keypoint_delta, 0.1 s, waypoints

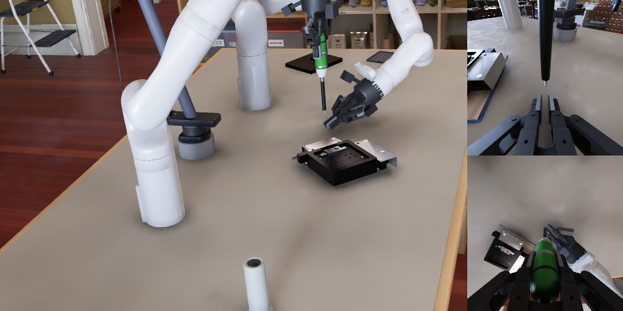R 155 602 1793, 2 100 -1, 53 0 85, 31. L 179 818 1800, -83 47 -30, -34 0 94, 10. Camera 851, -5 44 90, 99 12 0

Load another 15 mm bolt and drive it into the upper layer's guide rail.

R500493500516501524483501473 L500499500500501501500502501
